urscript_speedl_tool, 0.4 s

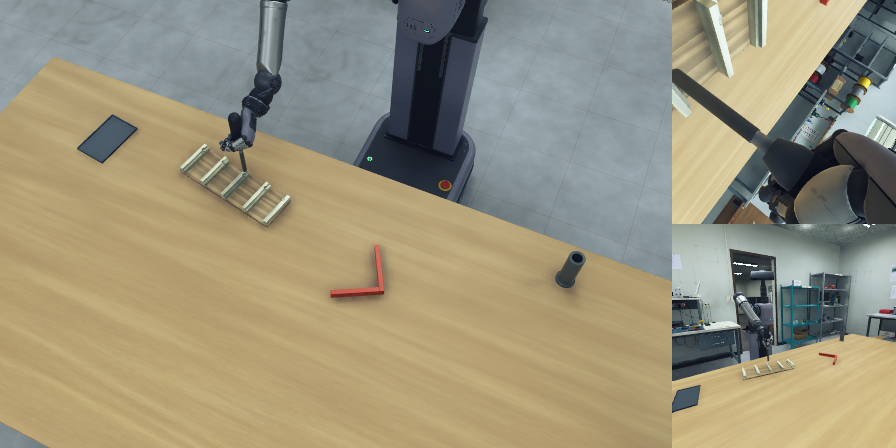R -296 1392 1100, -86 39 -32, 37 7 -92, 0, tips 11 39 100, 18 36 103, 4 29 97, -9 34 66. Base. Camera 1552, -1 85 53, 100 1 0

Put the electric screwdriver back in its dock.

speedl(in_tool([0.021, 0.090, -0.122, 0.04, 0.00, 0.02]), a=5)
rq_move(255)
set_thumb([0.000, 0.000, 0.000])
set_index([0.000, 0.000, 0.000])
set_middle([0.000, 0.000, 0.000])
set_ring([0.000, 0.000, 0.000])
set_base([0.000, 0.000, 0.000])
